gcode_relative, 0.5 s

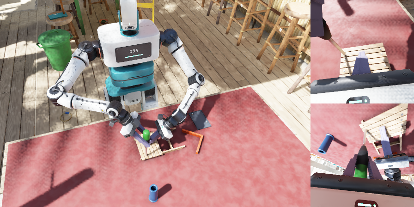R 553 -44 170, 37 53 -77, -82 57 0, 35. L 477 -33 40, 1 -72 -69, -100 0 -1, 0. Base. Camera 1231 -249 1186, -66 23 -72, 32 95 1

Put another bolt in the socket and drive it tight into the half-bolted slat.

T1 G91 G1 X1.6 Y-0.1 Z0.0 A0.0 B0.0 C0.0 S0.0
